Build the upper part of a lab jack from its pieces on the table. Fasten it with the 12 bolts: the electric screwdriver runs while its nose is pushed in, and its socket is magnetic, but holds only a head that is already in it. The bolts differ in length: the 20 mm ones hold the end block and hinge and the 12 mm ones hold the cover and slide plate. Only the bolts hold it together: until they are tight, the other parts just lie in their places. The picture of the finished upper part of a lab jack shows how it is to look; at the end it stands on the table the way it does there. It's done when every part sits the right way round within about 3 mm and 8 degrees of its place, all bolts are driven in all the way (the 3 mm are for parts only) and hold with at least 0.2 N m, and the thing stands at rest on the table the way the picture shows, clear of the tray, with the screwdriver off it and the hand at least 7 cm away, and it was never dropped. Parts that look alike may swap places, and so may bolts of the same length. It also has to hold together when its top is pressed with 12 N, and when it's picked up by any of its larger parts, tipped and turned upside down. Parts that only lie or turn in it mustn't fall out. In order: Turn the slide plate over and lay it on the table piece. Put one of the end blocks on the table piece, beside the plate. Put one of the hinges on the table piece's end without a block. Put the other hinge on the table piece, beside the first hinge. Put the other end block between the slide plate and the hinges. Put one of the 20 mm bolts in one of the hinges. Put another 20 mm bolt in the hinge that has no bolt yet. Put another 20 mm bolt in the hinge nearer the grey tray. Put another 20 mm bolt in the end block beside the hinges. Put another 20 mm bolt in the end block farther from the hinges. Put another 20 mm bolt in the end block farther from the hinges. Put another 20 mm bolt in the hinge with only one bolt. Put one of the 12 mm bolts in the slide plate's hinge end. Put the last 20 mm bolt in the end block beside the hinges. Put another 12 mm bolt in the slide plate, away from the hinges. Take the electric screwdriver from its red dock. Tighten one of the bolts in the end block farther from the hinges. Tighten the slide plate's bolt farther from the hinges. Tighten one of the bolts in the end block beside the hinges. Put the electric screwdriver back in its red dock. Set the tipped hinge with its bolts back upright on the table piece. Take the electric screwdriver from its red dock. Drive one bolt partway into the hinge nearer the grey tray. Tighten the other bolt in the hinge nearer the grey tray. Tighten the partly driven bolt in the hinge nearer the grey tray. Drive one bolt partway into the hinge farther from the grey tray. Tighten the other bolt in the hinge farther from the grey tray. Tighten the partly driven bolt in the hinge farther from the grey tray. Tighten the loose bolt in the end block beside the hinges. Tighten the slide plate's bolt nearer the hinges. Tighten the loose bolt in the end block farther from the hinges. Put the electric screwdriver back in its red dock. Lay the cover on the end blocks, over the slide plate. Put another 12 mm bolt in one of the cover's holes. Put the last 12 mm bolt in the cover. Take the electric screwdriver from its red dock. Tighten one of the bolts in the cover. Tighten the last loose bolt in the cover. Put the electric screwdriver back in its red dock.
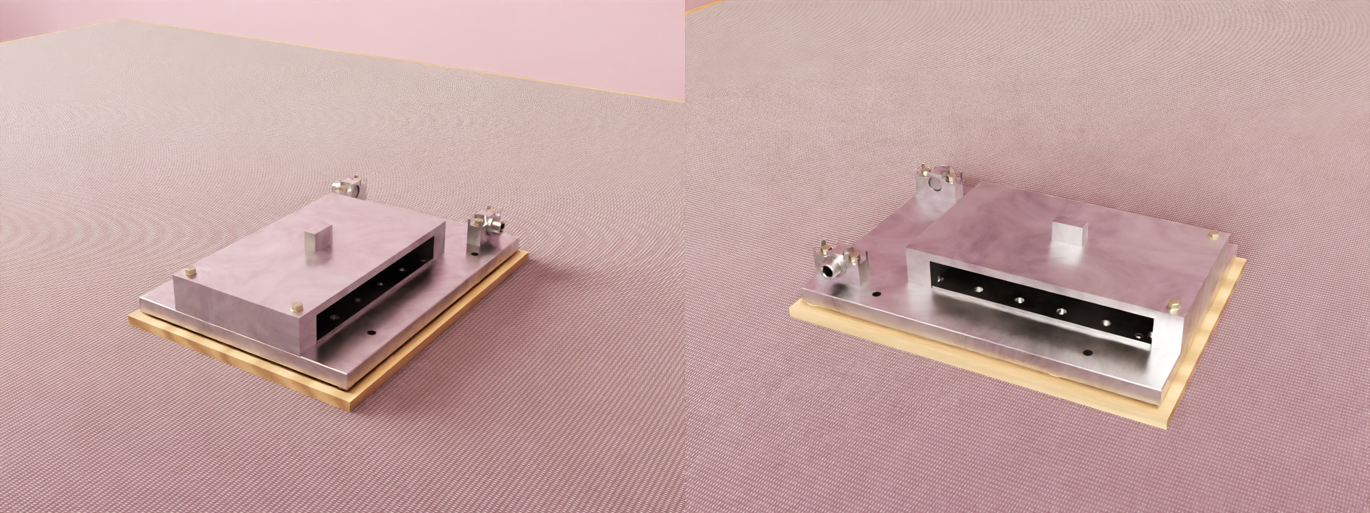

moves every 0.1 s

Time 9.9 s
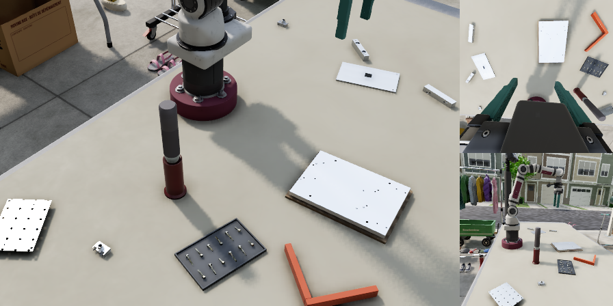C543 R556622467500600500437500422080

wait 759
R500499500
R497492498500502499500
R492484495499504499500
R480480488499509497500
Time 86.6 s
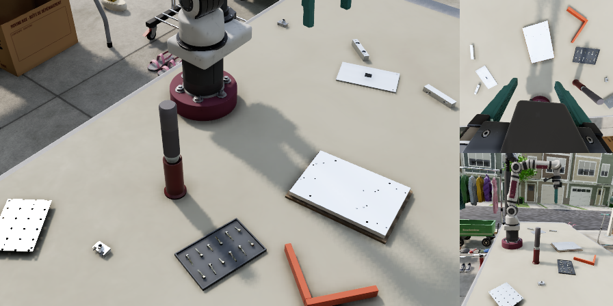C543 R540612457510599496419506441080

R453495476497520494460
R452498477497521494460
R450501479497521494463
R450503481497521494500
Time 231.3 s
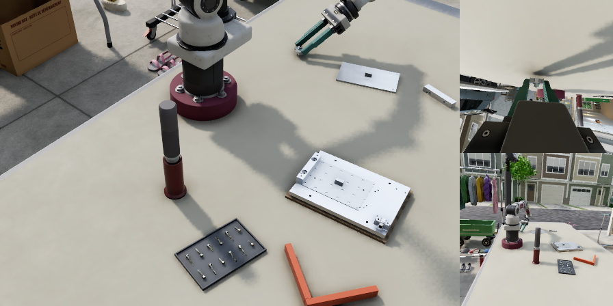C543 R548698570425559470536499407029

R503472486495506496500
R507472473491511493500
R511477460486516490500
R514482452483520488500
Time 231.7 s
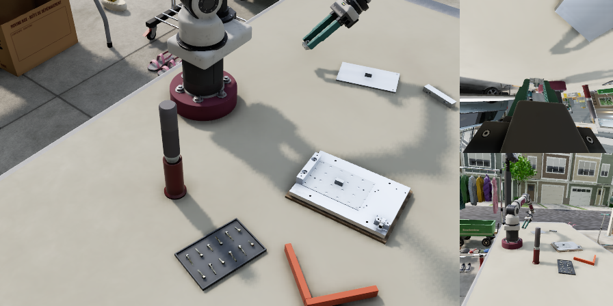C543 R552688557427564476516482403029

R516486450482520487500
R516489450482520486500
R516490450482520486500
R516492449483520487500
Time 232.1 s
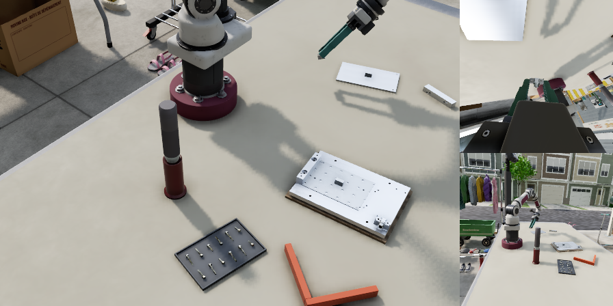C543 R558683537434573480482459410029

R516494447483520487500
R516496447483519487500
R516497447482519487500
R516498447483519487500
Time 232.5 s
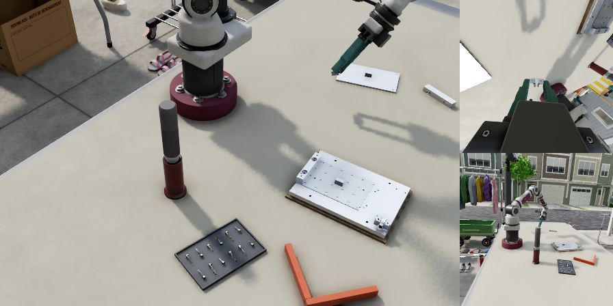C543 R565682515443580480450447432029

R516499447483519487500
R517498447483519487500
R517498447483519487500
R517499446483518487500
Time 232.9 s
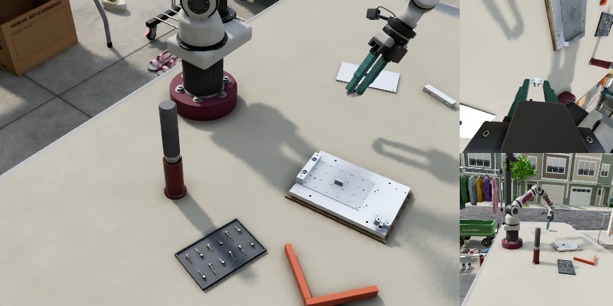C543 R571681496450584477427446458029

R517501446483519487500
R517503447483519486500
R517504447482519486500
R516504447482520486500
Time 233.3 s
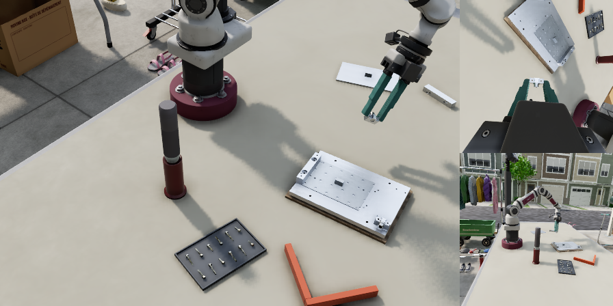C543 R578682475459586470411455493029

R516504447482520486500
R517506448482520485500
R517508449482520485500
R516511449482521485500
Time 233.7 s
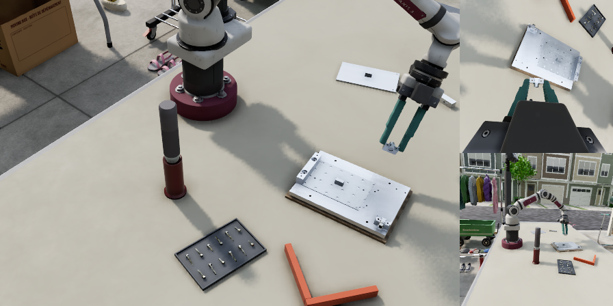C543 R586685451466585460408479534029

R514514451482520486500
R511518461485515489500
R508522474490510492500
R505520487494505495500
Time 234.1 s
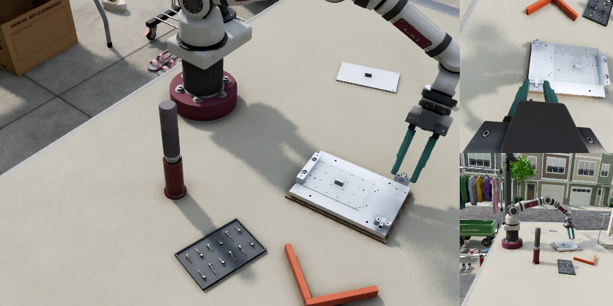C543 R589692438467582452415497553029

R503516495
R502509499
hold
hold
R500500500
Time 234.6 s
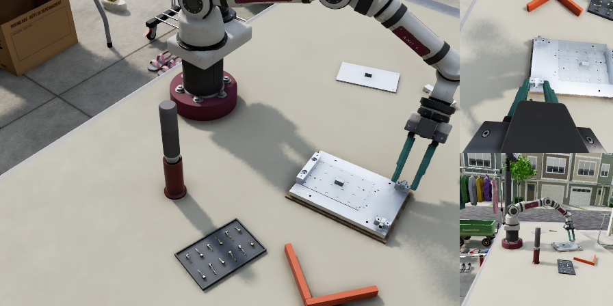C543 R590696436469581451416500554029

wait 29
R500501500
R500502501
R500503501
R500503501
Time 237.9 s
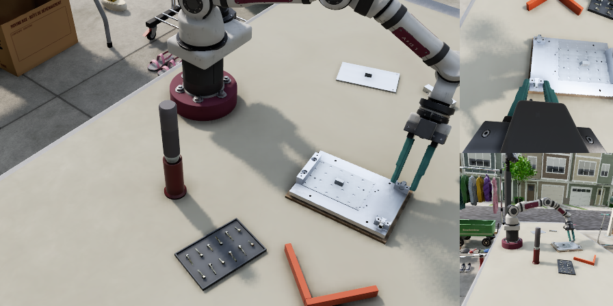C543 R590697437469581451416500554029

R500503501
R500503501
R500502500
hold
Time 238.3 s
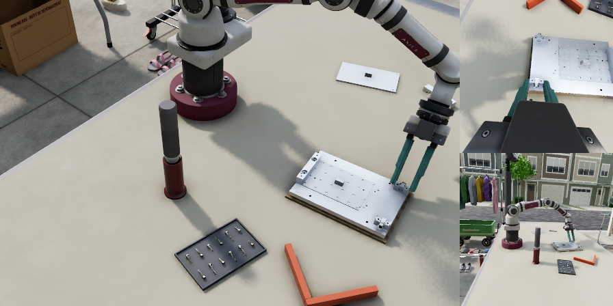C543 R590698437468581451416500554029

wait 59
R500501500500500500514
R500501500500500500510
hold
hold
R501498501
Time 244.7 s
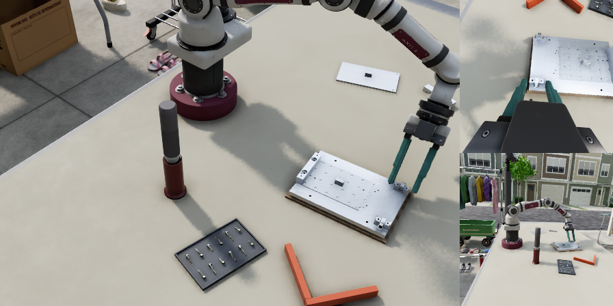C543 R590698437468581451416500554039

R503493505
R507487511500499500500
R511484519500496500500
R516484528499491500500
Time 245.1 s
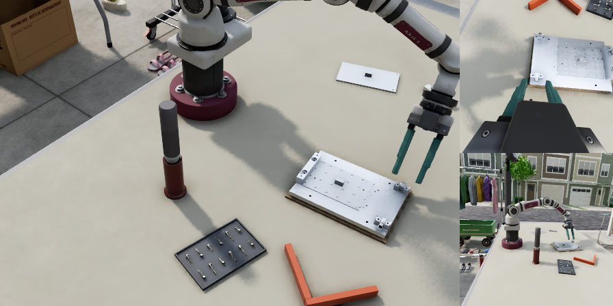C543 R593694441470581450415500552039

R521486537499486500500
R524488543499483500491
R525491546498482500500
R525492546498481500500
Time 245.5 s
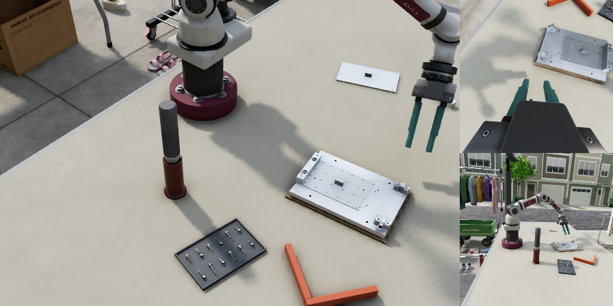C543 R602689458482580442405502531030

R524493545499481500500
R524494544499481501500
R524495545499481500500
R524497546498480500500
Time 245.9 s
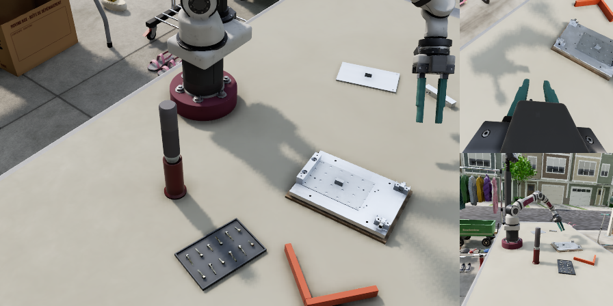C543 R612686477499578437400502504030

R525499546498480500500
R526502546499480500500
R526504546499480500500
R525506547499480500500
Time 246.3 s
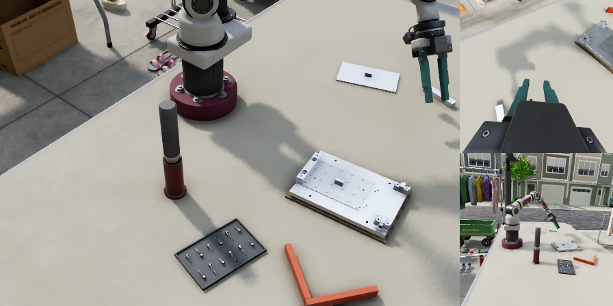C543 R623686497517576437403501475030

R525508547499480500500
R524512545499481500500
R522516540499483499500
R517519531499486499500
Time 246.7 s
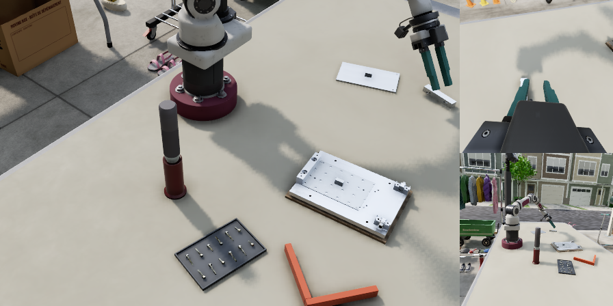C543 R632691515533575442413500450030

R512519519500491499500
R506516509500495500500
R503509503
hold
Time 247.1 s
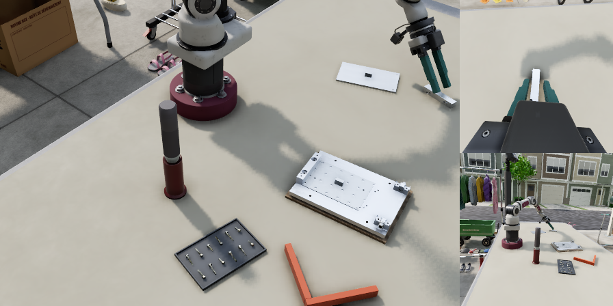C543 R635697521538574444418499443030

hold
hold
hold
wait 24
R500502500
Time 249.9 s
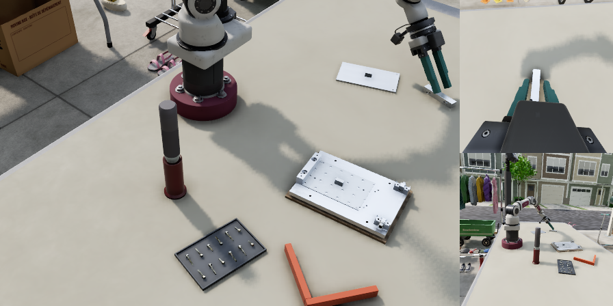C543 R636697521538574445418499443030

R500508500
R500512500
R500512500
R500510500
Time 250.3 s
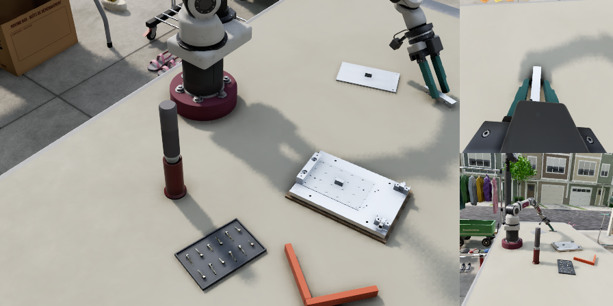C543 R636701521538574445418499443030

R500506500
hold
hold
R500500500500500500470
hold
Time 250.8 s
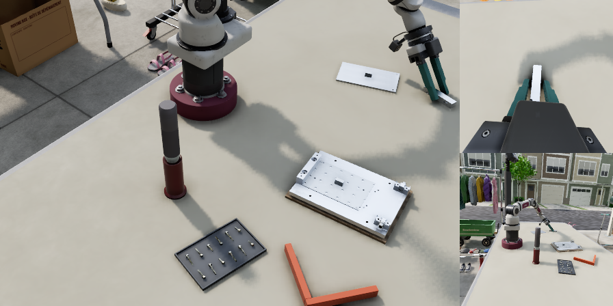C543 R636703521538574445418499443027

hold
hold
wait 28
R500496500
R500490501
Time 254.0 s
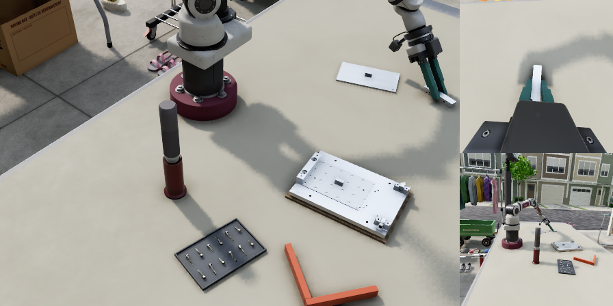C543 R636702521538574445418499443017

R497481499501499501500
R492472496503498504500
R483469490506496510500
R471474481510493518500
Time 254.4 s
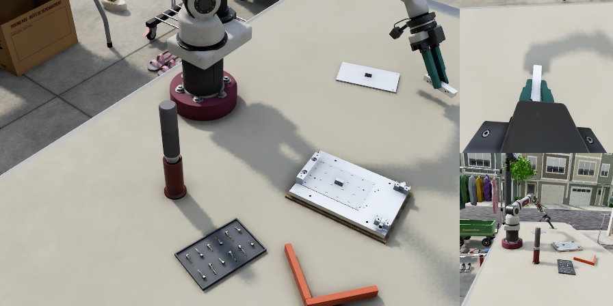C543 R632692519535579450420497440017

R463481475513491522500
R459486473514490524500
R458489473514490525500
R458490472515489526500
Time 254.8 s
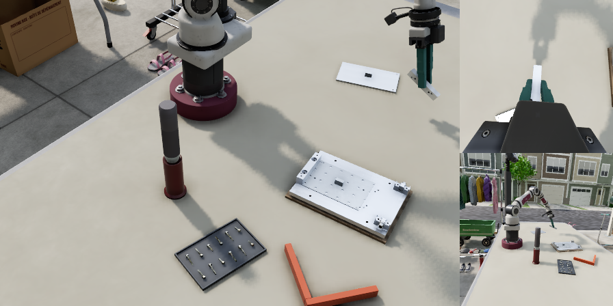C543 R616685508513595470433486427017

R458491473515489526500
R457494473515489526500
R456497473515489526500
R455500472515489526500
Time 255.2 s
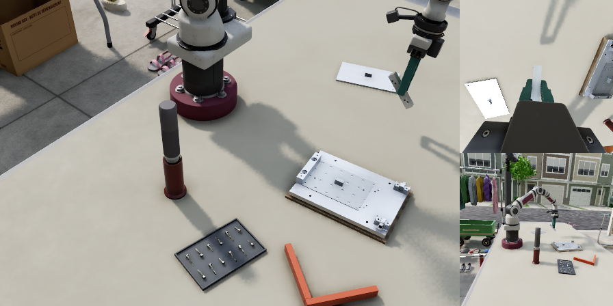C543 R598682497482598491452483414017

R455503472515488526500
R456505473515488526500
R456507473515489526500
R456510473515489526500
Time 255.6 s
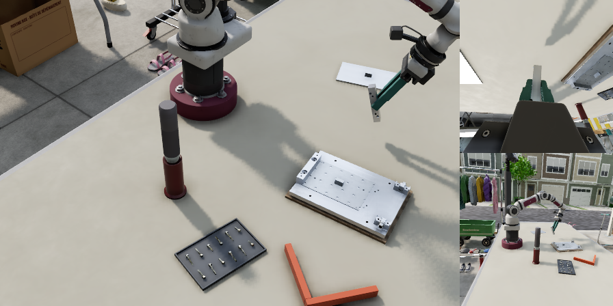C543 R580684486448586506472490404017

R461514476513490523500
R470518481510492517500
R480519488506494511500
R490516494503497506500
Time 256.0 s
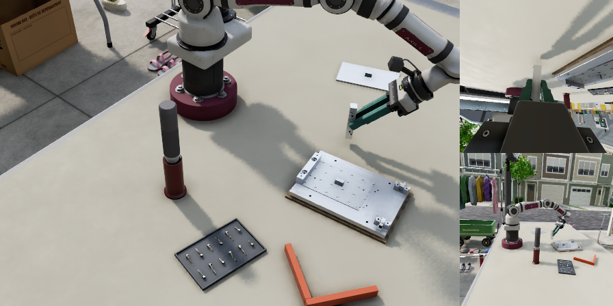C543 R568689478429570511484499401017

R496510498
hold
R500501500
hold
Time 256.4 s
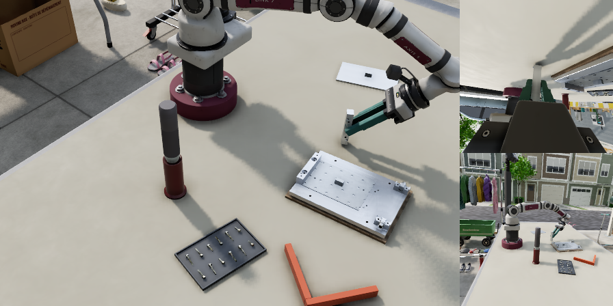C543 R566693477427567510486500401017

hold
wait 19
R500502500
R500504501500500500528
hold
